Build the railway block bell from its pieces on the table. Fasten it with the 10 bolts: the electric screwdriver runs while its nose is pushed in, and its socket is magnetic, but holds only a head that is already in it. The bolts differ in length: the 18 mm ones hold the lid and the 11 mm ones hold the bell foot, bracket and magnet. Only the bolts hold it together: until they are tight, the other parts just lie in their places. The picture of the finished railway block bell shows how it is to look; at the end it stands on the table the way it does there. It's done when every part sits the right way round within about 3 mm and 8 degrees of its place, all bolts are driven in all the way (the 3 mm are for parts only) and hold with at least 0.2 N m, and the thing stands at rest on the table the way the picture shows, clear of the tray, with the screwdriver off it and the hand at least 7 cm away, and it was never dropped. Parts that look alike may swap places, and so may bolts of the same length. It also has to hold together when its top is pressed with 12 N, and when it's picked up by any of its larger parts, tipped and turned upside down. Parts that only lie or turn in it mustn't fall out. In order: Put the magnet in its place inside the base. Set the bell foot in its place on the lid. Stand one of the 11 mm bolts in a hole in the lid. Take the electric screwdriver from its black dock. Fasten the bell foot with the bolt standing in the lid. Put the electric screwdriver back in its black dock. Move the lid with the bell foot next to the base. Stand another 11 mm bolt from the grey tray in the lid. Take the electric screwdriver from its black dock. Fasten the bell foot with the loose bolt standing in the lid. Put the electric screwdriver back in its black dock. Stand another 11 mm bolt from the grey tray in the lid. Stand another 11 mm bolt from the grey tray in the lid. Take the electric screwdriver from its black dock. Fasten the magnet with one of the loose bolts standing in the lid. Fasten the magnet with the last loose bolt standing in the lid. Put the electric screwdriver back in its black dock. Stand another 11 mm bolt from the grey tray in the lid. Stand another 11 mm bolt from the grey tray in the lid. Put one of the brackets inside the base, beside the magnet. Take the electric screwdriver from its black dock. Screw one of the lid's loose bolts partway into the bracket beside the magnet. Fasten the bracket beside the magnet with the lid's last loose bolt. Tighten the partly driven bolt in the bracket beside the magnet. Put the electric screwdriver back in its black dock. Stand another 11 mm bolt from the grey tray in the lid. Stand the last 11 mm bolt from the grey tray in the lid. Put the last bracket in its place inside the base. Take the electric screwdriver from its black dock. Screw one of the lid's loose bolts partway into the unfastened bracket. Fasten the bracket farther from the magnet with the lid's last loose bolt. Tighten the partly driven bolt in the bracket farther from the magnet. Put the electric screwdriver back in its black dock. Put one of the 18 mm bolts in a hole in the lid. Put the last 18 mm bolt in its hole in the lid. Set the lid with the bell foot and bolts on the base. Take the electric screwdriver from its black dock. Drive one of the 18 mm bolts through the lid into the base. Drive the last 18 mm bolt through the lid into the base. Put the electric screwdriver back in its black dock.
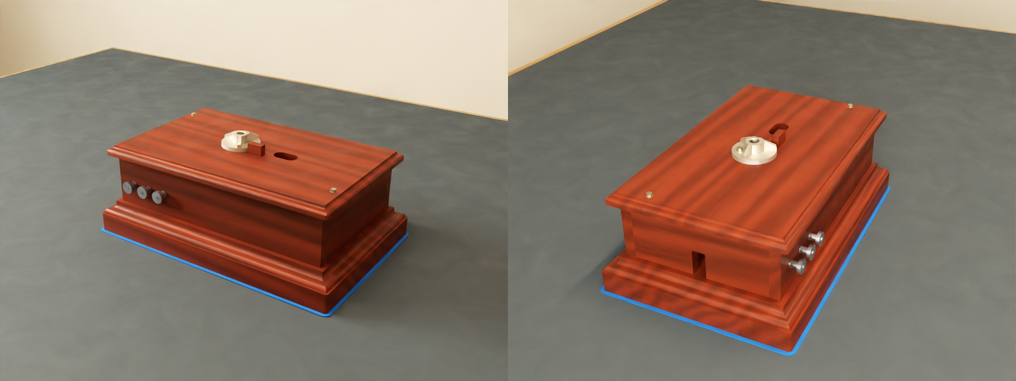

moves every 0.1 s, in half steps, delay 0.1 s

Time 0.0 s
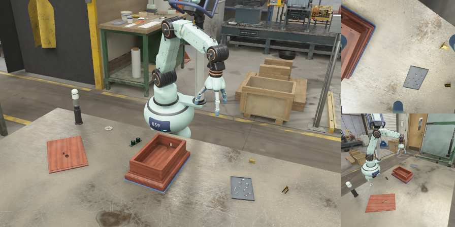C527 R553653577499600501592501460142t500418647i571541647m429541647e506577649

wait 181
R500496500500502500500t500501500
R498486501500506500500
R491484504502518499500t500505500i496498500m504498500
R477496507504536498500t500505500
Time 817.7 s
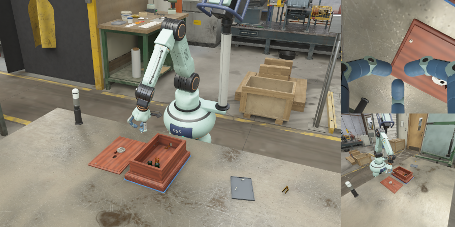C527 R462700604483594529449517416020t500482633i516509632m484509633e505576634

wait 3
Rt500499501i501501501m499501501
Rt500489508i509505508m491506508
Rt500471515i528516516m472516516
Rt500451514i545526514m455526514
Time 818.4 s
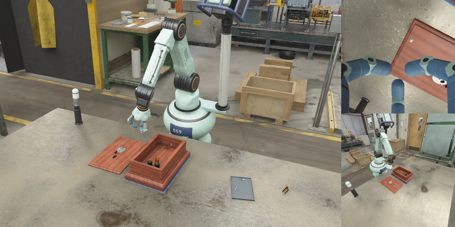C527 R462700604483594530449517416031t500476638i520511637m480512638e505576634

Rt500452507i545526507m455526506
Rt500465499i529517499m472517499
Rt500482497i515509497m485509497
Rt500492498
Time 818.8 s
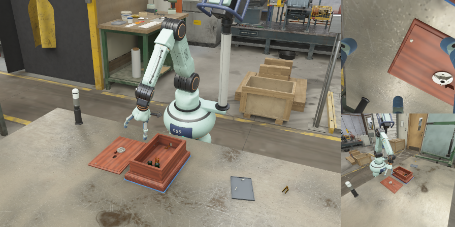C527 R462700604483594530449517416138t500423648i567538648m434539648e505576634

hold
Rm499500499
hold
R500498500
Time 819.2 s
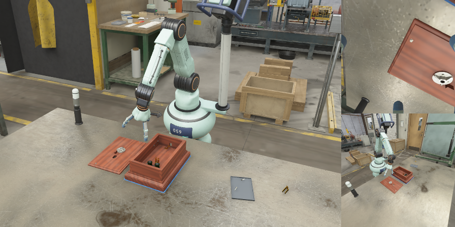C527 R462700604483594530449517416142t500418647i571541647m429541647e505576634

R500488500
R502474499
R502456499
R500442500
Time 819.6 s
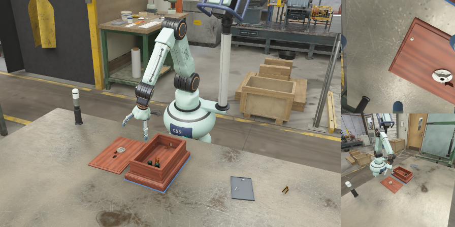C527 R462696604483594530449517416142t500418647i571541647m429541646e507574638

R501442502
R501450502
R500462500
R500474500
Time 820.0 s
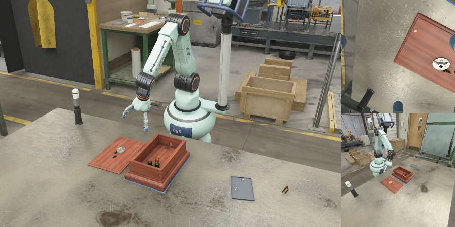C527 R462684604483594529449517416142t500418647i571541647m429541646e511571644

R500486500
hold
hold
hold
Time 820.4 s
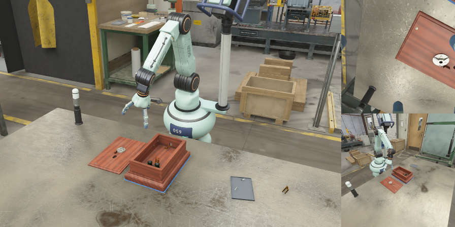C527 R462681604483594530449517416142t500418647i571541647m429541646e512571645

hold
B500501500
B500505500
B500512500
B500520500
B500526500
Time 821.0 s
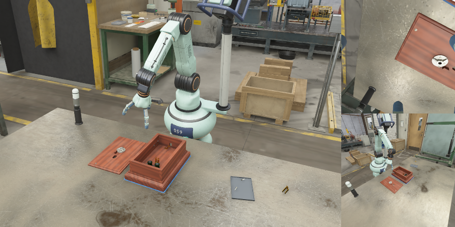C527 R465681603483594530449517416142t500418647i571541647m429541646e516571643

B500529500
B500531500
B500530499
B500527499
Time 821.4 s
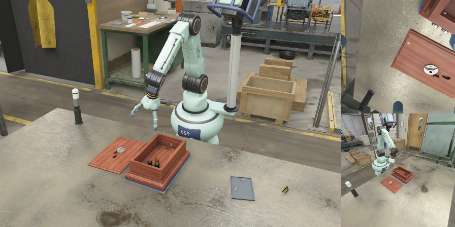C527 R478681598483594530449517416142t500418647i571541647m429541646e529571637

B500522500
B500515500
B500508500
hold
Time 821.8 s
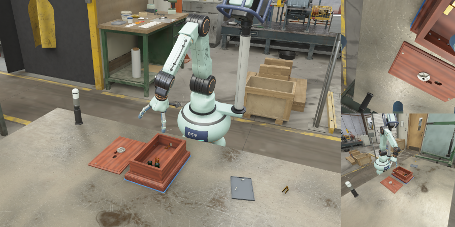C527 R486681594483594530449517416142t500418647i571541647m429541646e535571634

hold
hold
hold
hold
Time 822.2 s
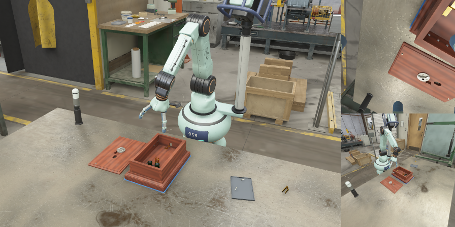C527 R486681594483594530449517416142t500418647i571541647m429541646e535571635

hold
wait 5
R500498500t500501500i499499500m502499501
R504486498499496498500t500505502i494496503m507496503
R513478491501492497500t500510503i487493504m513493504
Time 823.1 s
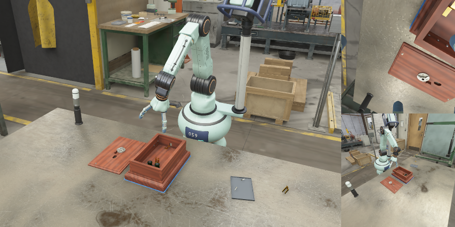C527 R486680594483594530449517416142t500419647i570541647m430540647e536570635

R535486476500486496500t500518504i477487505m523487505
R556500460500482491500t500515503i479488504m521488504
R571508451500478491500t500518502i476486501m524486501
R577512448500476491500t500511500i486492499m515491499
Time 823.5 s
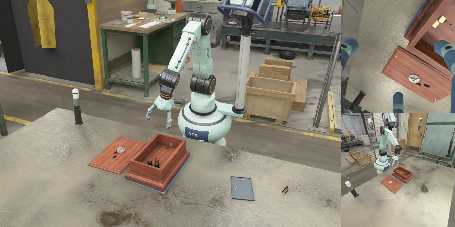C527 R495678587484595528460519410101t500436651i549528652m452528652e538570635

R579514449499476489500t500512498i486492497m514492497
R579514449499476489500t500514496i485491492m515492492
R580516446499474489500t500494496i516509496m484509496
R579518444499474489500t500497497i513507497m486508498
